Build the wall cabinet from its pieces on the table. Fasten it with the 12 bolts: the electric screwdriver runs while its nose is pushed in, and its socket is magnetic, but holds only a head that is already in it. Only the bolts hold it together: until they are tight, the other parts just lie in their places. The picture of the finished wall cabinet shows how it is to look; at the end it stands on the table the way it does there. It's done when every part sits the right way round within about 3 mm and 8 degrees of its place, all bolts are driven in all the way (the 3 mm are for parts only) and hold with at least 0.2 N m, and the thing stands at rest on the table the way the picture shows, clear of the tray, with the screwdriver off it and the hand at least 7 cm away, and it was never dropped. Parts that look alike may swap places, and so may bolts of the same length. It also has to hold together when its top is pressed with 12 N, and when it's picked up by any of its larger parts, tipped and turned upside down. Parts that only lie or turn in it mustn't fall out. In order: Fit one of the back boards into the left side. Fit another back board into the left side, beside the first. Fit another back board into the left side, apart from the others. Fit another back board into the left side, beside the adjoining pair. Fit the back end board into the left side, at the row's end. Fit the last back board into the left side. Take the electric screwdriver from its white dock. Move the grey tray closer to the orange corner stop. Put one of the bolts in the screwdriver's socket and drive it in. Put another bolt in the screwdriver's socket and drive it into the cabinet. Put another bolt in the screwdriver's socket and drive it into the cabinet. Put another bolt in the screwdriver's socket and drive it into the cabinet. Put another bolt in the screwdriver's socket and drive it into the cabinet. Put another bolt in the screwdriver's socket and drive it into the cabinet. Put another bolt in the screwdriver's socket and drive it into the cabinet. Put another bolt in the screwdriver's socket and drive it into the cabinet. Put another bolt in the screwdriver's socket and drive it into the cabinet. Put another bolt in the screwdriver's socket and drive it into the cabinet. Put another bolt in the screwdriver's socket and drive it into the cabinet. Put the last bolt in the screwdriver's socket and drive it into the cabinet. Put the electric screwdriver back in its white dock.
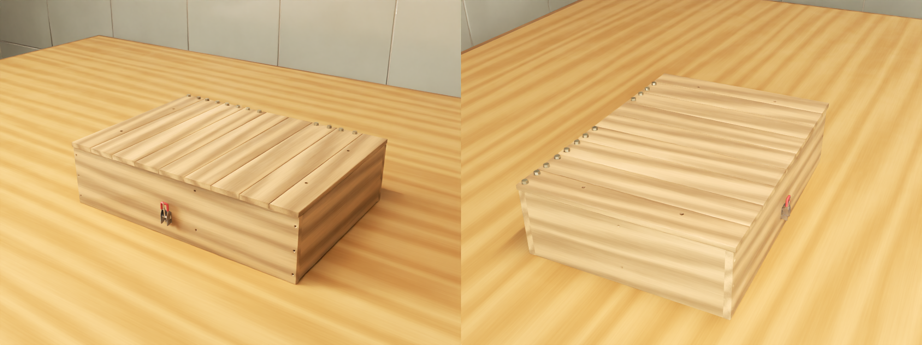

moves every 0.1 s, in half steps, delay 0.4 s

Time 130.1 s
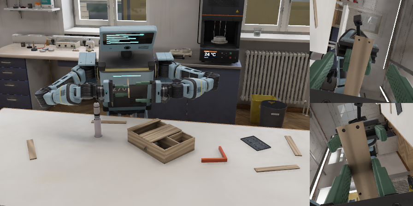C522 R470650660600500509500600501033e349671688 L479649653400499490501400500083e588653712

hold
R502500499
L500500500
hold
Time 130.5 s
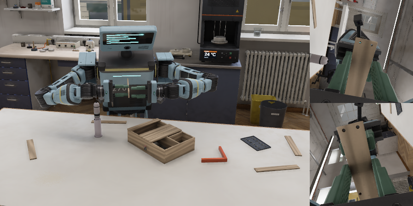C522 R470650660600500509500600501033e349671688 L473650653400499490501400500025e585654709

hold
hold
hold
hold
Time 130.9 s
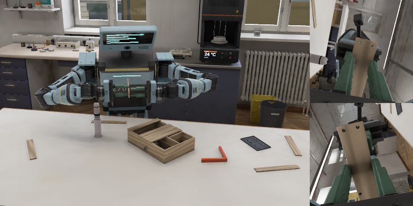C522 R470650660600500509500600501033e349671688 L472650653400499490501400500022e585654709

hold
L498500501
L494500500
L494500500
L493500498
L494500500
L494500500
L500500500
hold
